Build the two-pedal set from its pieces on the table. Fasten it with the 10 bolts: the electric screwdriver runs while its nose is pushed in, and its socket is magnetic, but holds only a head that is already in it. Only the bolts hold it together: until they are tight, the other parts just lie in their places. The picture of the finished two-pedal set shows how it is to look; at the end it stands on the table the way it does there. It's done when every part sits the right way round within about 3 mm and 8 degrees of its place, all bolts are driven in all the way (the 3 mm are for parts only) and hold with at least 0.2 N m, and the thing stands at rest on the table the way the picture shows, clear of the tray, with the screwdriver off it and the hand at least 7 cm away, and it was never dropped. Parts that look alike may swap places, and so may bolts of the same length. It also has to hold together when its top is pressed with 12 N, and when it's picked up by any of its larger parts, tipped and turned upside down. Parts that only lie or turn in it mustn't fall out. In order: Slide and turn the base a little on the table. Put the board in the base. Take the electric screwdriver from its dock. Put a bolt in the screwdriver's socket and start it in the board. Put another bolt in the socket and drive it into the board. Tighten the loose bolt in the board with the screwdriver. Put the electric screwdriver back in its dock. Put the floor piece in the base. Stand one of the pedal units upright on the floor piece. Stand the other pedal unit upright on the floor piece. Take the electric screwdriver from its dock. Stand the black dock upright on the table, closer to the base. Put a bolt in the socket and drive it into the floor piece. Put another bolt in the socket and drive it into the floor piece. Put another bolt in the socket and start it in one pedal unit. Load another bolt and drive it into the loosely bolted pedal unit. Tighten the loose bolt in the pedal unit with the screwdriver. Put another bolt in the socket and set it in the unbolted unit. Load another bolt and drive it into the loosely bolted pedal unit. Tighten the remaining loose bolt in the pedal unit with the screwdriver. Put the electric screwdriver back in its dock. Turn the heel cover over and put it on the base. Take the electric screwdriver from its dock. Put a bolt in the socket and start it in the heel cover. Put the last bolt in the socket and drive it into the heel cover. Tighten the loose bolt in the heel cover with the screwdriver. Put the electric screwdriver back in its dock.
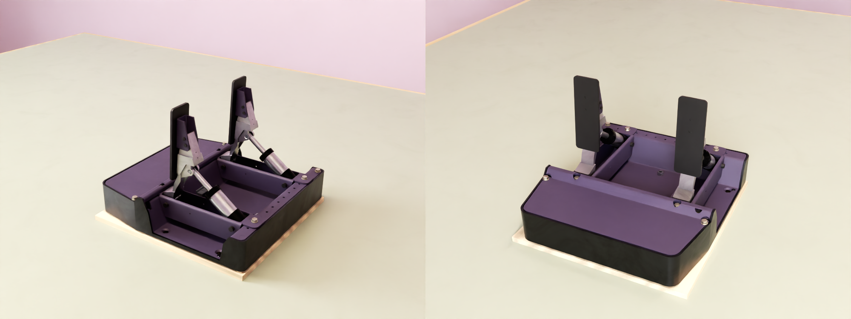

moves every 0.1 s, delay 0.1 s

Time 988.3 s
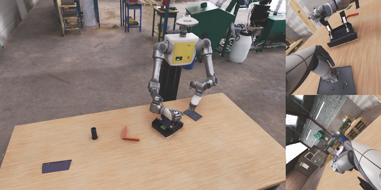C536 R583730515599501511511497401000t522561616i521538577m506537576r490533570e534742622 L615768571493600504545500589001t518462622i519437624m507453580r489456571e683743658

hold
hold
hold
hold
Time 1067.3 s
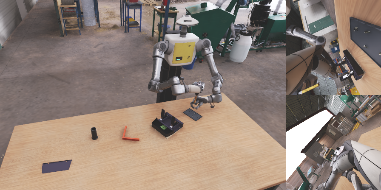C536 R622689563563500578578498437000t522561616i521538577m506537576r490533570e533732610 L615749559434523429574503433000t519455622i520444623m507452568r489454560e695738658

R503506508499503500500e503510509 L500499501500498499500t499496498
R505511512499506500500r499511489 L500499502499497499500t499496498e503499501
R506515515499508500500m499509487 L500498502499497500500t499496498
R506520516499508500500 Lt499496498
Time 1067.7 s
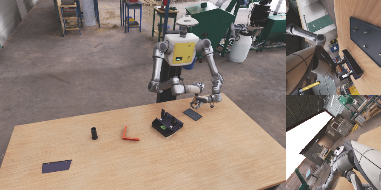C536 R623693566567500574574497433000t522561616i521538577m506537576r490533570e533738617 L615749559436523427576502435000t519455622i520444623m507452568r489454560e696738659

R505521515500508500500 L500499502500498500500t499496498
R504517510500506500500 Lt499496498
R503512507 Lt499496498
R501508504499501501500m500509487 L500499501t499496498
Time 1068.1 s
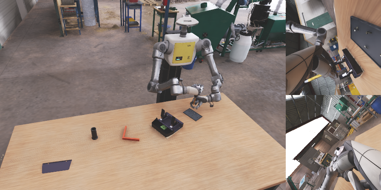C536 R626701570574499567567497426000t522561616i521538577m505537576r490533570e533744625 L615749559438523425577503436000t519455622i520444623m507452568r489454560e696739660

R500505502 Lt499496498
R500501501 Lt499496498
Lt499496498
Lt499496498
